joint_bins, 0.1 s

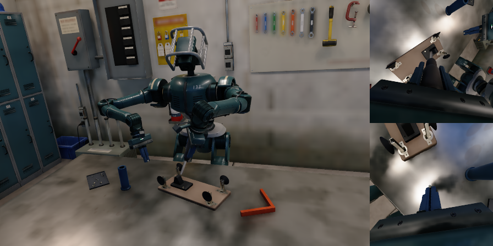R joints 82 49 -90 114 -99 67 5, 444 -125 89, 16 29 -94, 87 -49 0, 2. L joints 94 24 -81 44 -66 103 -34, 579 167 223, -23 -42 -88, -81 -42 41, 36. Torso joints 321. Base. Camera 1493 541 677, -87 -36 -32, -35 93 -10

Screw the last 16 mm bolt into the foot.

128 128 128 128 128 128 128 0 129 127 130 138 133 125 152 0 127 128 128 128
